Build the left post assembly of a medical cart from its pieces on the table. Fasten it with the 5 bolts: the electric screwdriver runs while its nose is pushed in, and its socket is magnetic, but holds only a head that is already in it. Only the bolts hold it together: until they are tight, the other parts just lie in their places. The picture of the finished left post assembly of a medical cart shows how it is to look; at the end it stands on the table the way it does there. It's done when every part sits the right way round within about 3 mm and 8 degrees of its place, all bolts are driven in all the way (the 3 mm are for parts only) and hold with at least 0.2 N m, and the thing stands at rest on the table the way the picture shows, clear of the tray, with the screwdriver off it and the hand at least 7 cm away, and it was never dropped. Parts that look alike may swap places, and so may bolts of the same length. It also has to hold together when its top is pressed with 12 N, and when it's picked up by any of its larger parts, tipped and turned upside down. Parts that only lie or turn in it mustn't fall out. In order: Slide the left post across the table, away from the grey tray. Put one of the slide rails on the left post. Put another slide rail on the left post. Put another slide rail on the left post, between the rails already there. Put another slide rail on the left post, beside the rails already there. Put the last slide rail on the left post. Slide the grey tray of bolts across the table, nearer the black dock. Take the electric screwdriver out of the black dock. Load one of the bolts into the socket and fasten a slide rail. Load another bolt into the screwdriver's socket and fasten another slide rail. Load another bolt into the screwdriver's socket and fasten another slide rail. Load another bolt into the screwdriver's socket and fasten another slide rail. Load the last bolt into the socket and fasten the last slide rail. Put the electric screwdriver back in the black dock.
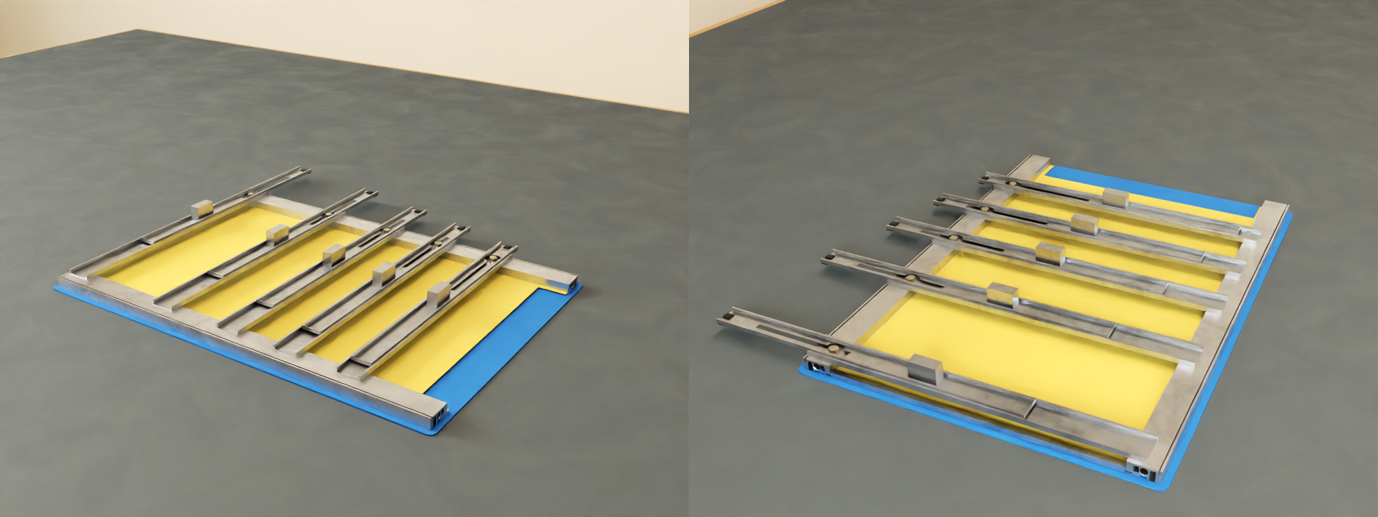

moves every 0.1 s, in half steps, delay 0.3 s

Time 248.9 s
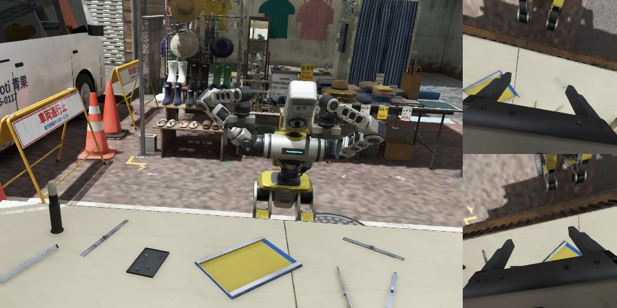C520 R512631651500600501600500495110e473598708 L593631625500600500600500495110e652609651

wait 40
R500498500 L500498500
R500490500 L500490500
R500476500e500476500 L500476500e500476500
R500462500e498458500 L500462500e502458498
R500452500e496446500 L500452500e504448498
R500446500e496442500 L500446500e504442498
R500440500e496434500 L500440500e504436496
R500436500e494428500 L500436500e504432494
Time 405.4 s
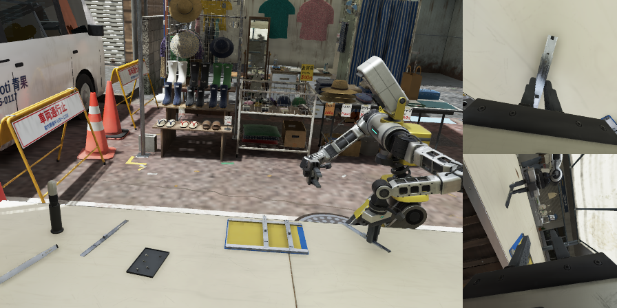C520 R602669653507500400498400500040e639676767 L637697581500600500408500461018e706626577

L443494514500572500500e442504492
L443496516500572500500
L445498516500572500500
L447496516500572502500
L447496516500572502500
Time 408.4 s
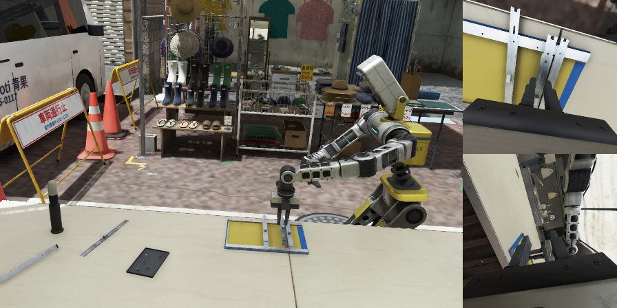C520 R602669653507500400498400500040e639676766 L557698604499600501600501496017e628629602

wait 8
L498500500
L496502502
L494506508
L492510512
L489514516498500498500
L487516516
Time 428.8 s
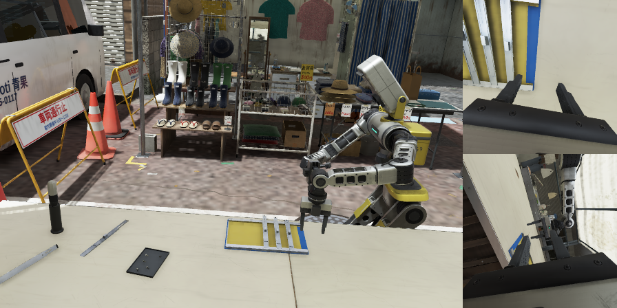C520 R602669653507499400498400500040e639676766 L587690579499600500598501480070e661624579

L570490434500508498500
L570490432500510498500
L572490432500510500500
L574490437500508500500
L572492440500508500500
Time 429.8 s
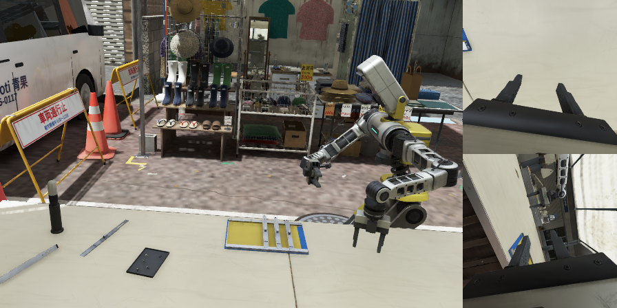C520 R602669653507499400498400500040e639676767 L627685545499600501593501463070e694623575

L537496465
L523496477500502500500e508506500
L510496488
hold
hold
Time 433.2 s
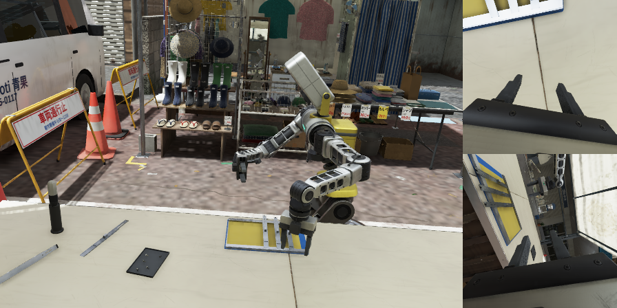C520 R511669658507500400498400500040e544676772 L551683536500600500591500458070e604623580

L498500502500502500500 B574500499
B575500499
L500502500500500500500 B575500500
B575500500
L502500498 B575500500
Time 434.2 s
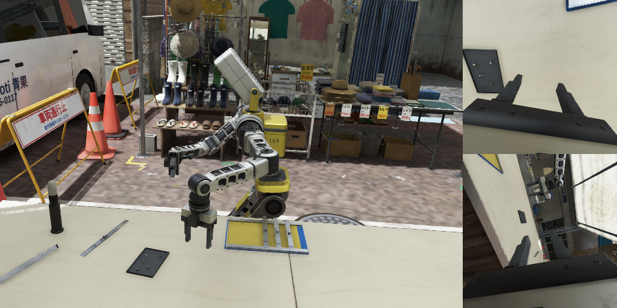C520 R429669662506500400498400500040e463676776 L469683540500600500590500457070e522623584

B569500500
B568500500
B566500499
R500500502 L498500502 B564500499
B562500500
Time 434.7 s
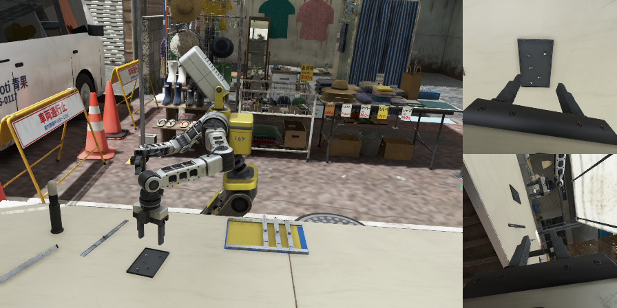C520 R390669664506500400498400500040e424676778 L430683542500600500590500457070e483623587

R500500498 L502500500 B560500500
R500500498 B557500500
B553500499
B550500499
B547500500
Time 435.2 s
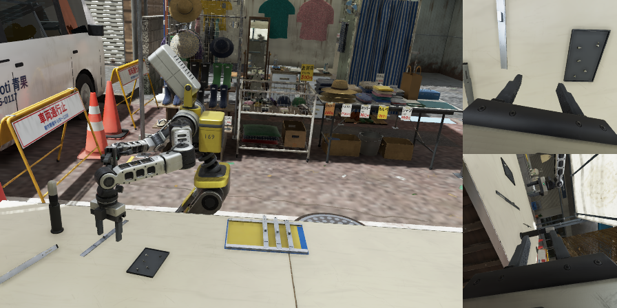C520 R356669666506499400498400500040e391676780 L395683545500600500590500457070e449623588

B544500500
B540500500
B537500500
B533500500
B529500500
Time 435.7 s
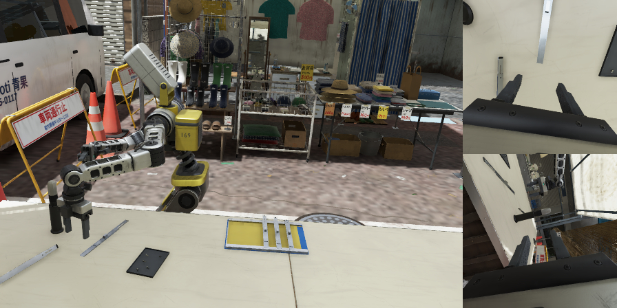C520 R330669668506500400498400500040e366676782 L369683546500600500590500457070e424623590

B525500500
B521500500
B517500500
B513500500
B508500500
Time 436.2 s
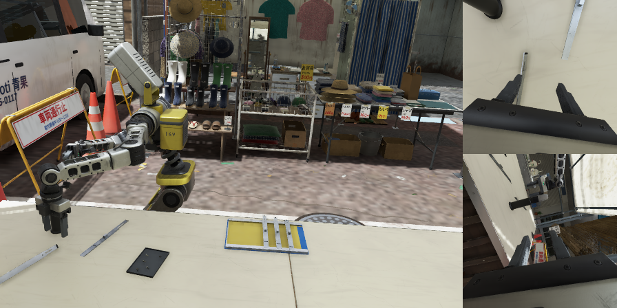C520 R313669669506500400498400500040e351676783 L352683547500600500590500457070e409623591

B504500500
hold
hold
hold
hold
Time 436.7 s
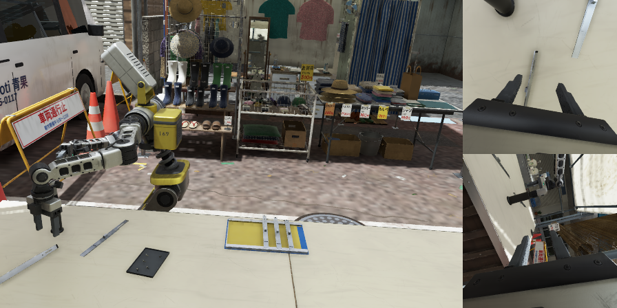C520 R309669669506499400498400500040e347676783 L348683547500600500590500457070e405623591

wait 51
L498502500500500500476
L494508496
L488518490
L481530483
L473538475
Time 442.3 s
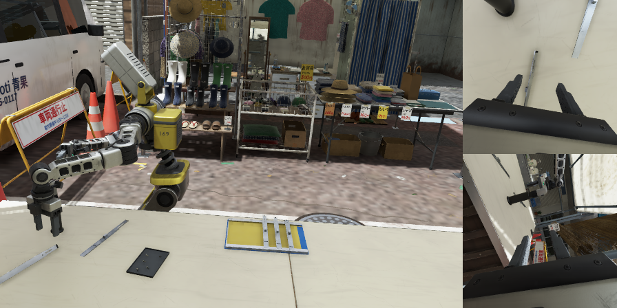C520 R309669669506499400498400500040e347676783 L347684547500600500590500457046e404623591

L467548469
L467554467
L473550471
L481544477
L490538488
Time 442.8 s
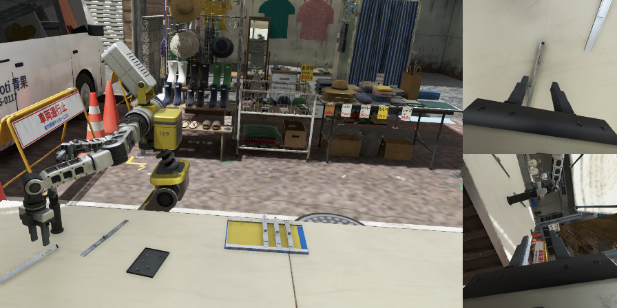C520 R309669669506500400498400500040e347676783 L340695540500600501590500457046e389624590

L496532494
L500524500
L500518502
L500514502
L498508502
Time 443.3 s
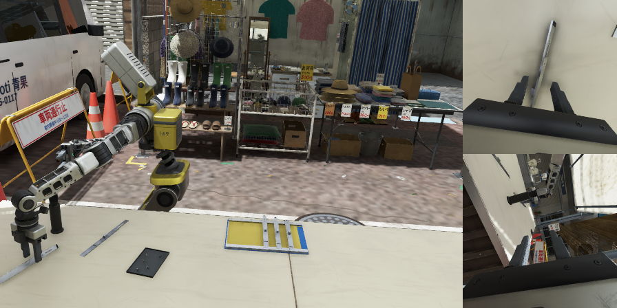C520 R309669669506500400498400500040e347676783 L337705537500600500590500457046e379627591

hold
L500500500
L500500500500498500460
L500500500500498500460
L500500500500500500460
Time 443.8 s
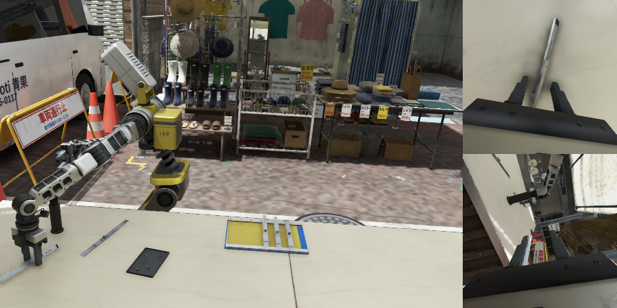C520 R309669669506499400498400500040e347676783 L337707537500600500590500457046e378628592

L500500500500500500487
hold
hold
hold
hold
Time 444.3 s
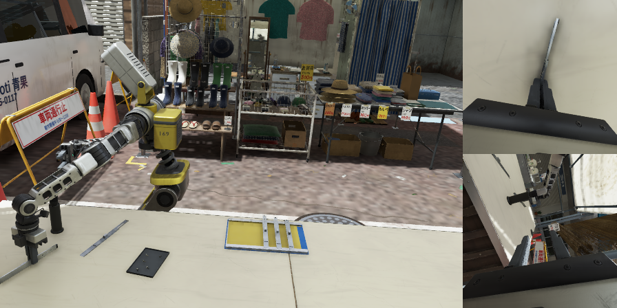C520 R309669669506499400498400500040e347676783 L337707537500600500591500457004e378628592

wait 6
L500498500
L500492500
L502482500
L506470502
L512460504
L518448511
L523440515
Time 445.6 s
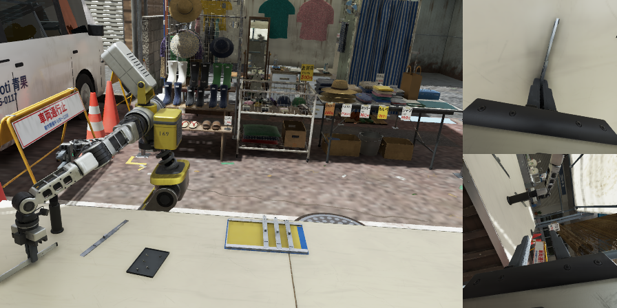C520 R309669669506499400498400500040e347676783 L338703538500600500591500458004e381627591

L531438515
L535442515
L533450515e552500502
L526460513
L518472509
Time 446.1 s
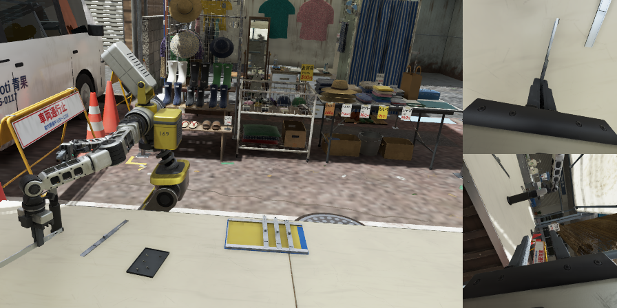C520 R309669669506499400498400500040e347676783 L345688541500600500591500457004e397623590

L510482504
hold
hold
hold
hold
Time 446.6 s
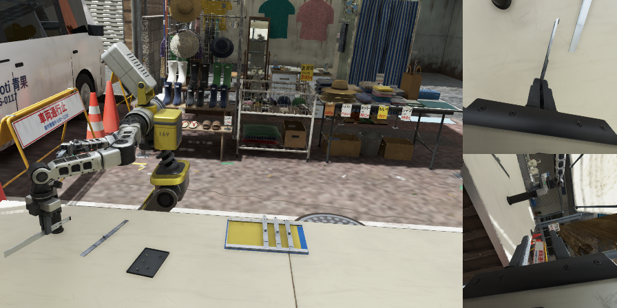C520 R309669669506499400498400500040e346676783 L349681543500600500590500457004e403623591

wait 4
B497500500
B493500500
B487500500
B481500500
B475500500
B470500500
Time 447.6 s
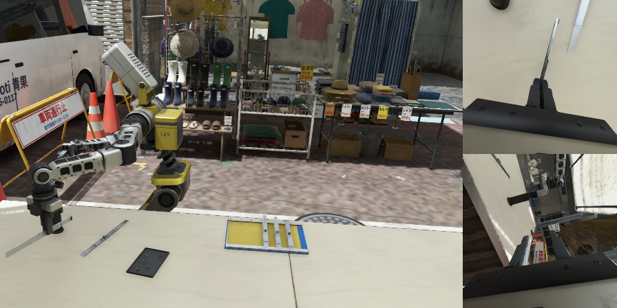C520 R311669669506499400498400500040e349676783 L352681543500600500590500457004e406623591

B465500500
B460500501
L504500500 B455500501
L502500500 B450500500
B446500500
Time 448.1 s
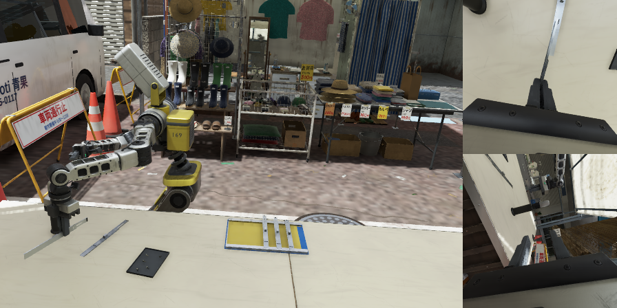C520 R329669668506499400498400500040e367677782 L369681542500600500591500458004e423623590

B443500500
B440500501
B437500501
B434500500
B431500500
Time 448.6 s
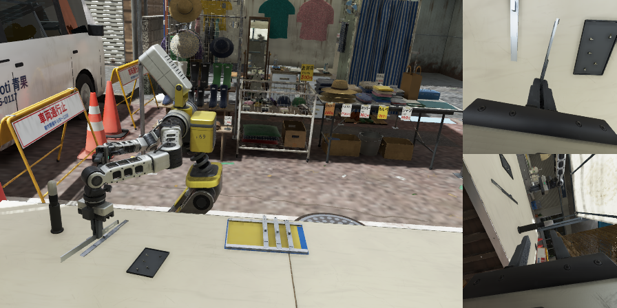C520 R362669666506499400498400500040e396677780 L403681540500600500591500458004e453623588

B429500500
B428500501
L502498500 B427500501
B426500501
L500500500 B426500500
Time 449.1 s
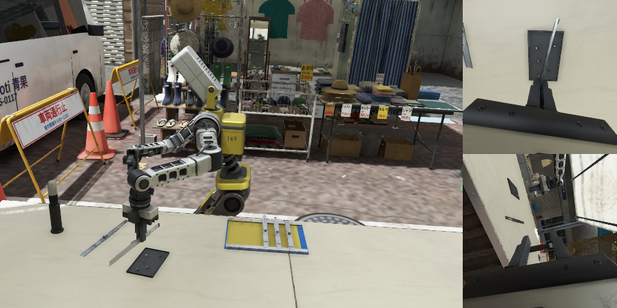C520 R401669664507499400498400500040e434677778 L442681538500600500591500458004e491623586

B427500500
B428500500
B429500501
B430500501
B433500500
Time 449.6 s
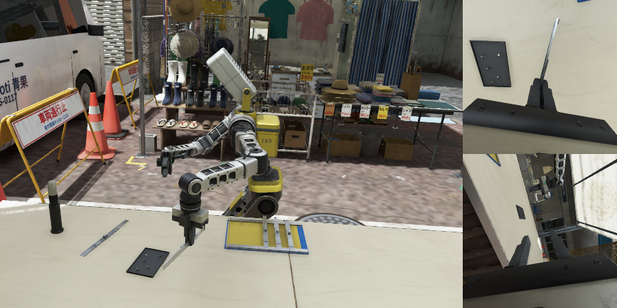C520 R437669662507499400498400500040e474677776 L478681536500600500591500458004e532623584

B435500500
B438500501
B441500501
B445500500
B450500500
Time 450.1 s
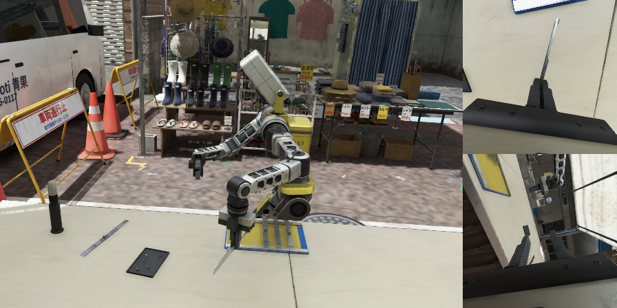C520 R474669660507499400498400500040e511677773 L515681534500600500591500458004e569623582

B454500500
B458500500
B463500500
B468500501
B474500501
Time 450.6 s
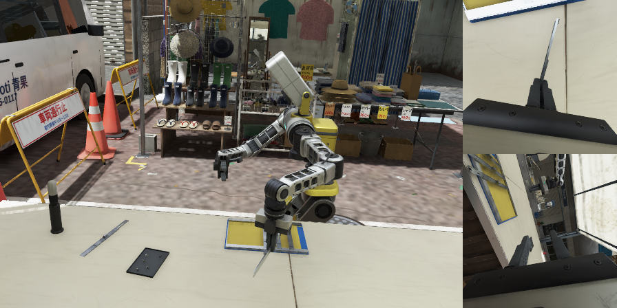C520 R501669658507499400498400500040e538677772 L542681532500600500591501458004e596623580

B479500500
B484500500
B490500500
hold
hold
